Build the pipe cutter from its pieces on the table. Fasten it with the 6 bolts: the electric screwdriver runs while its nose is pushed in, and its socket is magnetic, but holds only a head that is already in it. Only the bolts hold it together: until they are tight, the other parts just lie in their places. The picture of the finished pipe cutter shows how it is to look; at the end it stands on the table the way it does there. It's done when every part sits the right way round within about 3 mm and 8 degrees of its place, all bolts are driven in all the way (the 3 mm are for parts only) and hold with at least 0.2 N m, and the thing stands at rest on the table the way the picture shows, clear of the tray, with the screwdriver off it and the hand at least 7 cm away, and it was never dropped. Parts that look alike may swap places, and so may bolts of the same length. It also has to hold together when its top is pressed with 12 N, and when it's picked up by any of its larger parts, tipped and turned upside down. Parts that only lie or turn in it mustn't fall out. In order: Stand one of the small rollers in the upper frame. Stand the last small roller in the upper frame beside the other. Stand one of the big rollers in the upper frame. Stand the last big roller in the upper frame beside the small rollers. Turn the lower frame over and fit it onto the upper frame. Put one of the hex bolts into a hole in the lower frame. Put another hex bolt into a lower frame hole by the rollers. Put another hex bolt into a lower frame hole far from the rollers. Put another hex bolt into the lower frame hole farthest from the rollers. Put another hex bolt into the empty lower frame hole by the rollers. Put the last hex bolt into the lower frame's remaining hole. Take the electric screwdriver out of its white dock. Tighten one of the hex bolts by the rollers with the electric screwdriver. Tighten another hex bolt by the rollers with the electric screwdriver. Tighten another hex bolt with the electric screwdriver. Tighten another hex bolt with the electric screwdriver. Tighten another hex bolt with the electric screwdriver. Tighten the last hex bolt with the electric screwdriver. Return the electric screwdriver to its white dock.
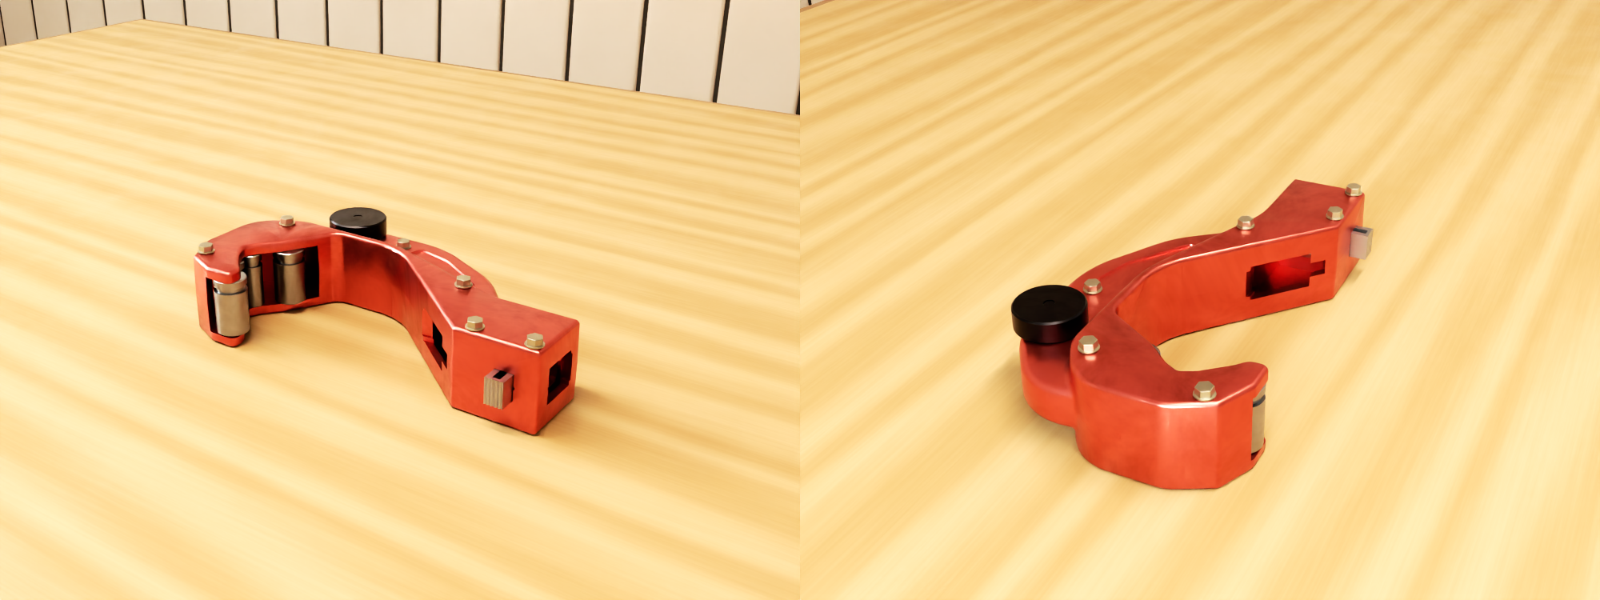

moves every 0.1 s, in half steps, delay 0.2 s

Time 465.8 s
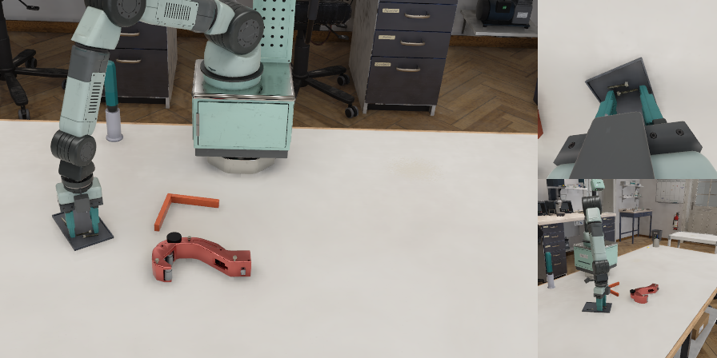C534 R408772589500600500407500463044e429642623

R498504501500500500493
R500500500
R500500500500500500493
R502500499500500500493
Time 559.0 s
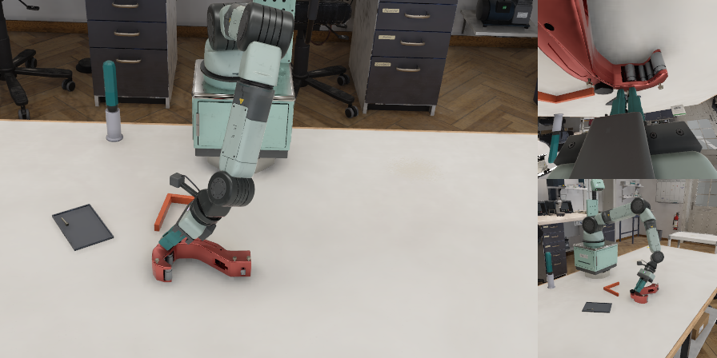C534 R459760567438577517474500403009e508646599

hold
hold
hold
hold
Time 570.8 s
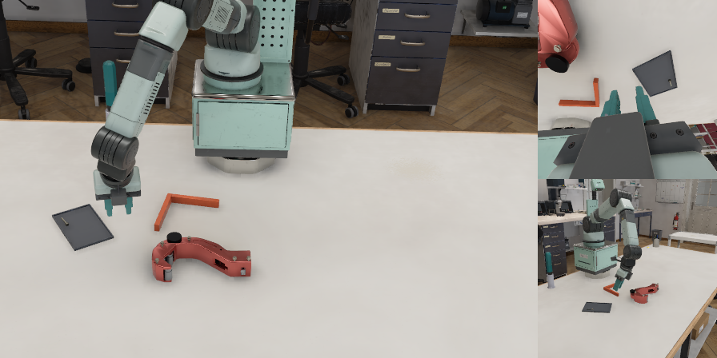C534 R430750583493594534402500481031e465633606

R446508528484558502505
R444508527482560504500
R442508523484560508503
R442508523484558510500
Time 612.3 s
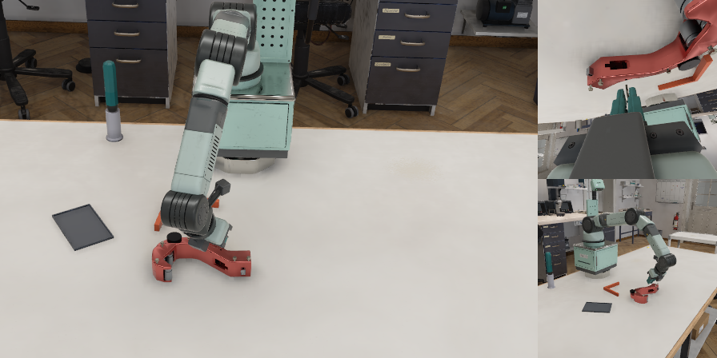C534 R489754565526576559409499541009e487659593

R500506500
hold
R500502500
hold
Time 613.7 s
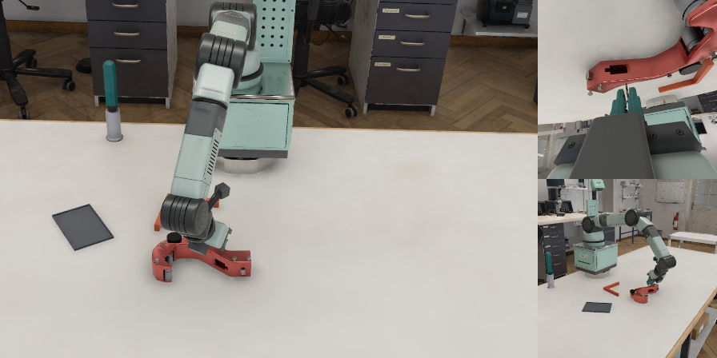C534 R489757565526576559409499541009e486660593

R500504500
R500500500
hold
hold
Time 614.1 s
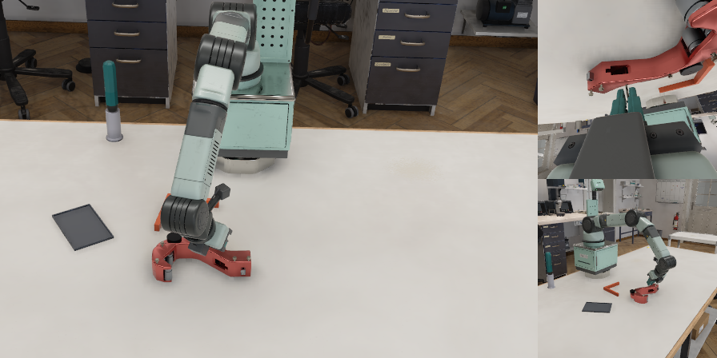C534 R489757565526576559409499541009e486661593

hold
hold
hold
hold
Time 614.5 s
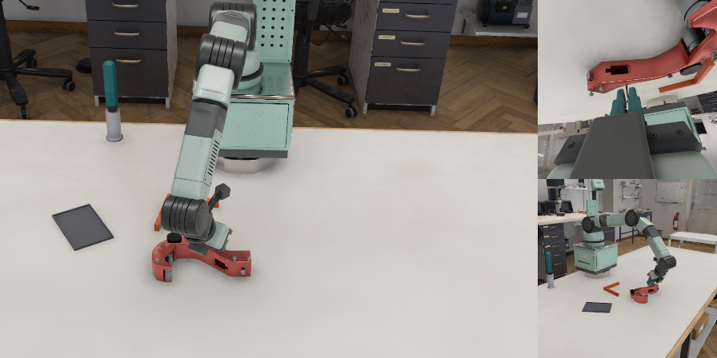C534 R489757565526576559409499541009e486661593

hold
hold
hold
hold
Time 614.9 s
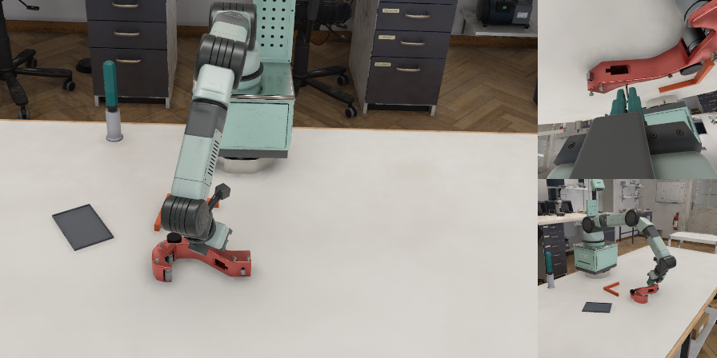C534 R489757565526576559409499541009e486661593

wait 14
R498500501
hold
R498502501
R498502501
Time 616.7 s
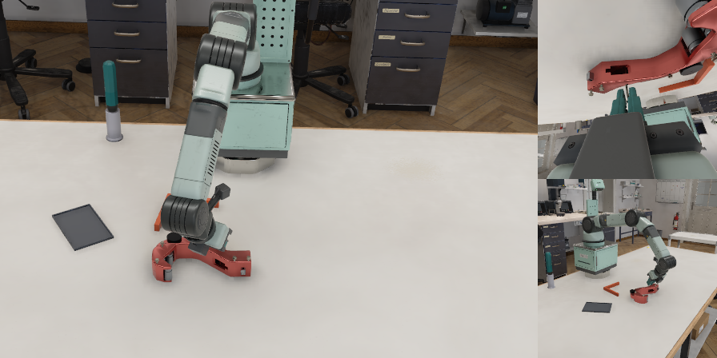C534 R489757565526576559409499541009e486661593

hold
R498502501
hold
hold
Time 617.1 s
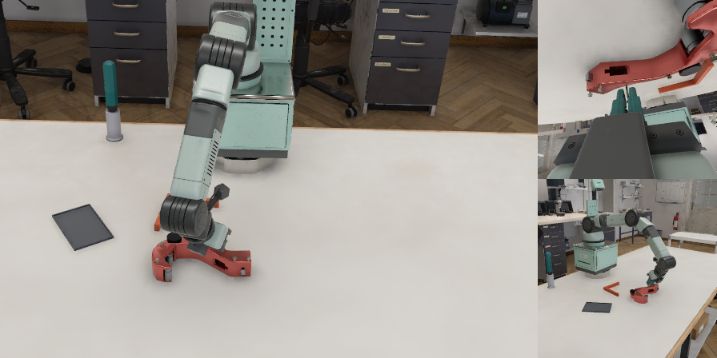C534 R489757565526576559409499541009e486661593

R500502500
hold
R501502497
R502502499
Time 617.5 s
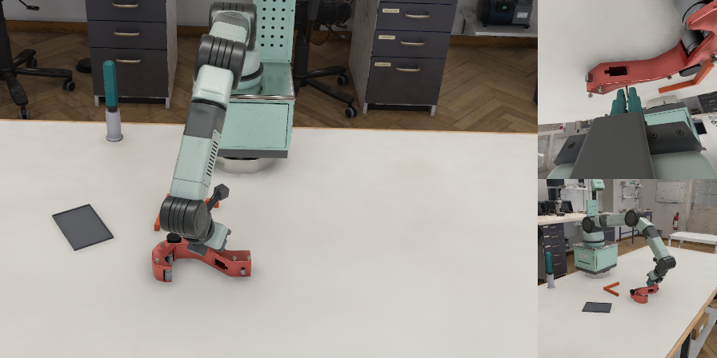C534 R489757565526576559409499541009e486661593

hold
R501500502
R501502502
R500502500
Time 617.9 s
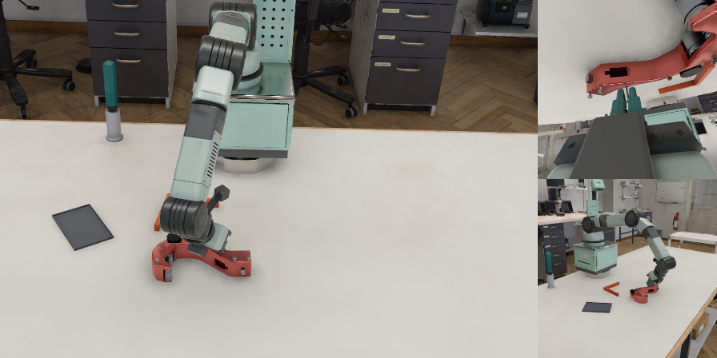C534 R489758565526576559409499541009e486661593

R500502500
hold
hold
hold
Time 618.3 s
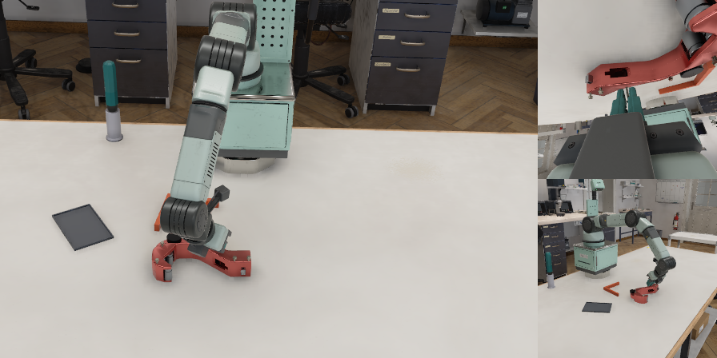C534 R489758565526576559409499541009e486662592

hold
Re479498501
hold
hold
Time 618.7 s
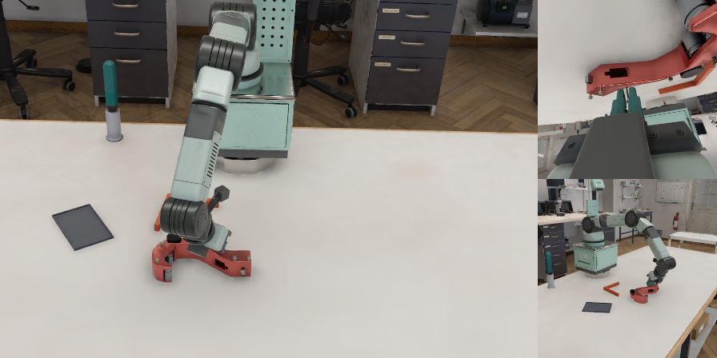C534 R489758565526576559409499541009e486662592

R500500500
hold
hold
hold
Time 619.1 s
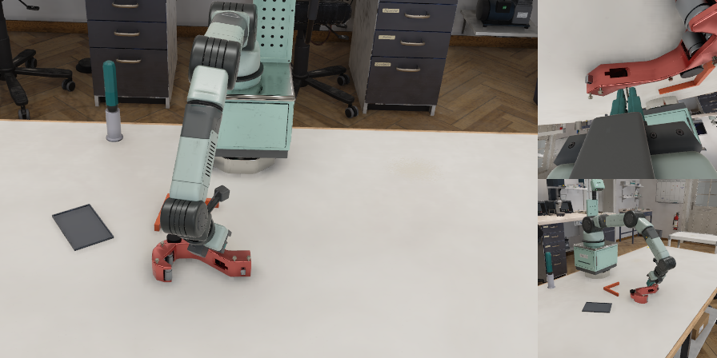C534 R489758565526576559409499541009e484661593

hold
hold
hold
hold
hold
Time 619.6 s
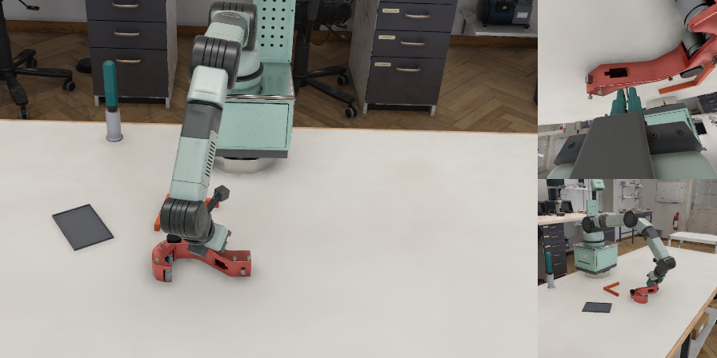C534 R489758565526576559409499541009e484661593

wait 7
R500504500
R500508500
R500508500
hold
hold
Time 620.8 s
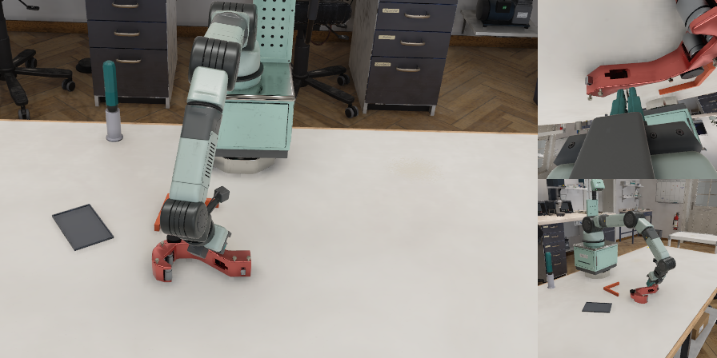C534 R489759565526576559409499541009e484662593

hold
hold
hold
hold
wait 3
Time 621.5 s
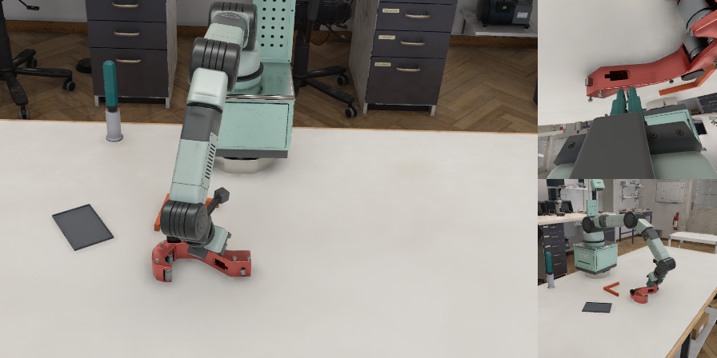C534 R489760565526576559409499541009e483662592

hold
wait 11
R500500500500500500505
hold
hold
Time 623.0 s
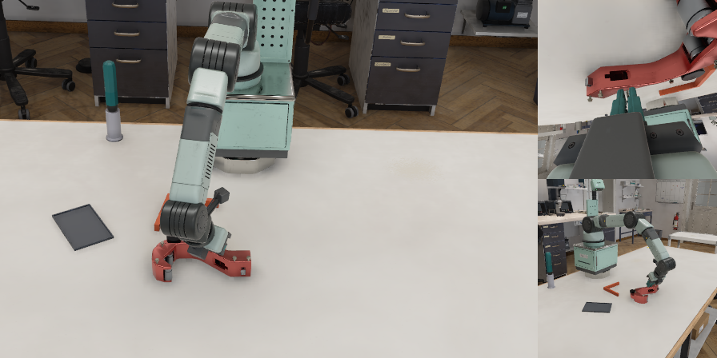C534 R489760565526576559409499541009e483662592

hold
hold
hold
hold
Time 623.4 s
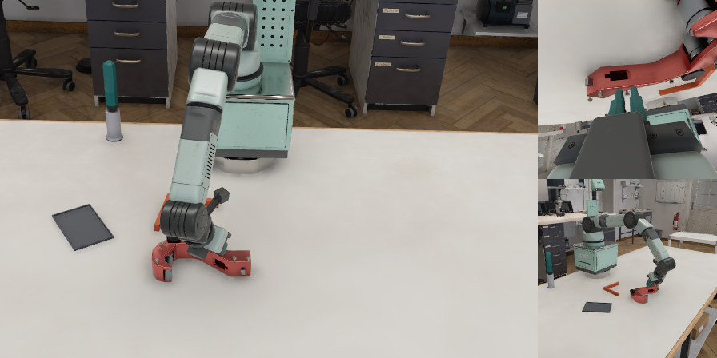C534 R489760565526576559409499541014e483662592

hold
hold
hold
hold
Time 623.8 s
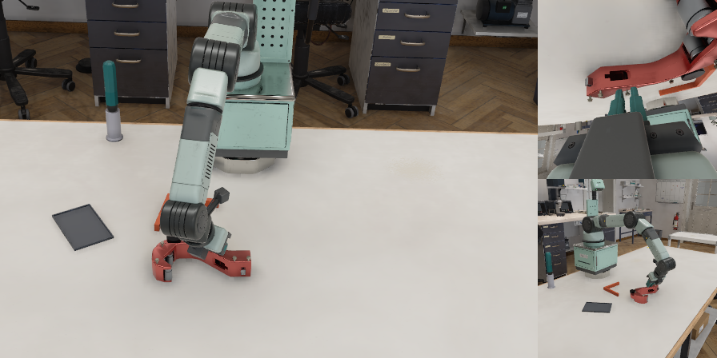C534 R489760565526576559409499541014e483662592

hold
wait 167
R500498500
R501488502
R501476504
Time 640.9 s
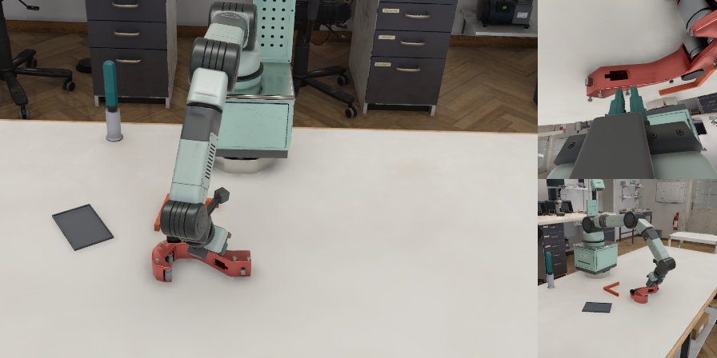C534 R489760565526576559409499541014e483662592

R503464501
R499456504
R485448516498500501500
R467448531494500502500
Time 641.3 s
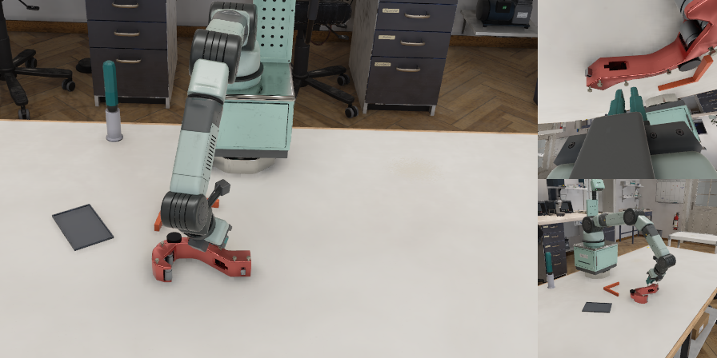C534 R489754566526576559409499541014e484658593

R446454545492500503500
R432464554491500503500
R420470561489500506500
R421474564489500506500
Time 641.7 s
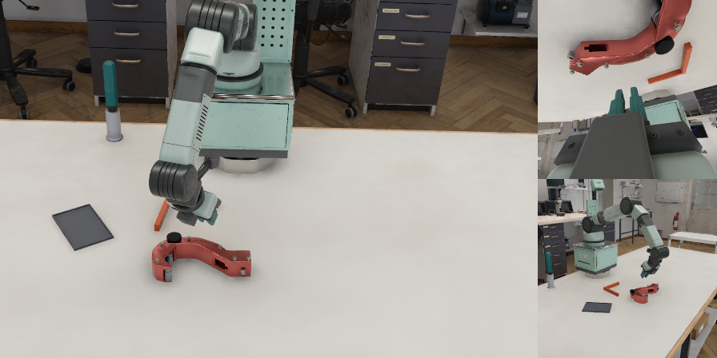C534 R480743574525580555409499542014e482643598

R426474567489498504500
R432474571489498504504
R435474572489500506500
R434474570489500506503
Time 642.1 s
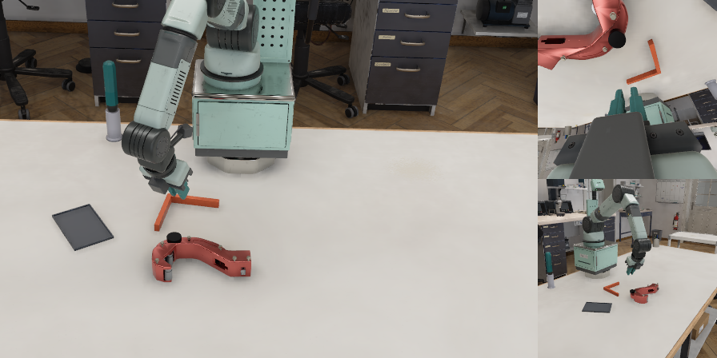C534 R464738588522585548409500541014e475628607

R434472570491498503500
R435472572489498504500
R436472576489500506500
R439472579489500506504
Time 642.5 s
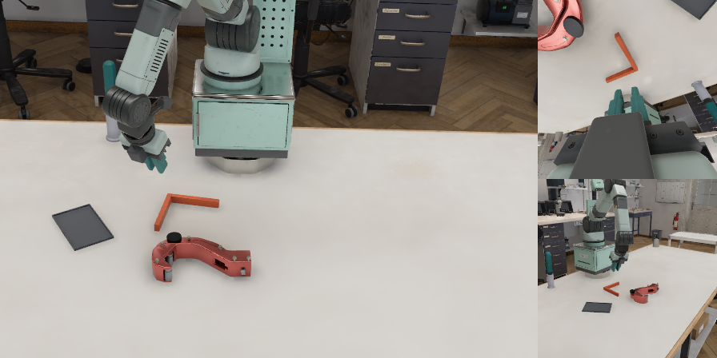C534 R450732604519589541409500541017e470616618

R444472582489498504500
R442470587489498504507
R446474585489500506500
R448476585489500506504
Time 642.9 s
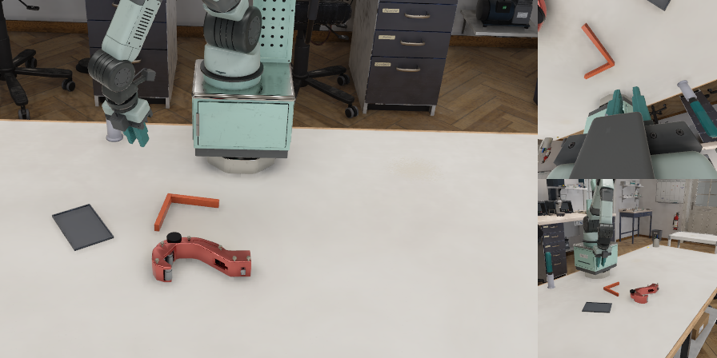C534 R437726622515593532409501540024e465606632

R452476585489500506500
R455474586489500504504
R459474587491498503500
R462474588491498505506
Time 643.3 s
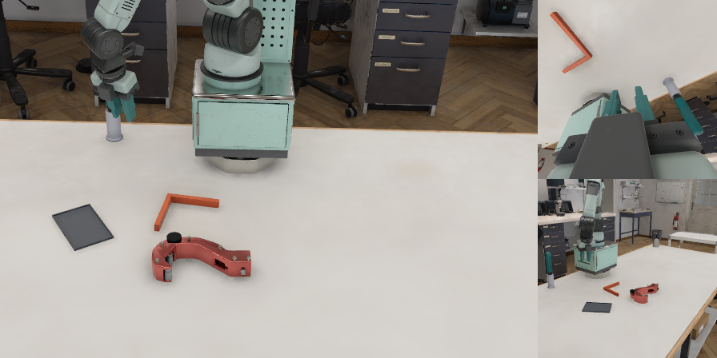C534 R426720640511597524409500541032e462598646

R464474589489500506500
R466474589489500506506
R469476590489498504500
R471476591489498504506
